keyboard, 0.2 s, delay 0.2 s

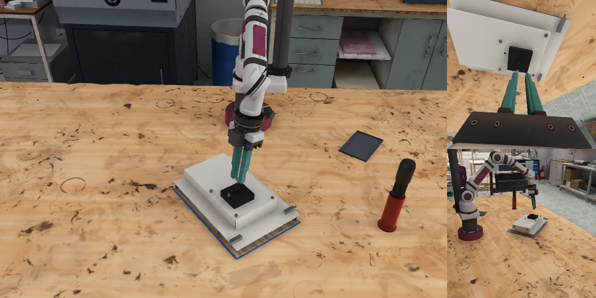R 39 667 789, -13 98 -12, 66 0 -76, 15. Camera 815, 0 60 80, 100 0 0

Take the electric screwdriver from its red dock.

> d33 r26 k2 q4 j1
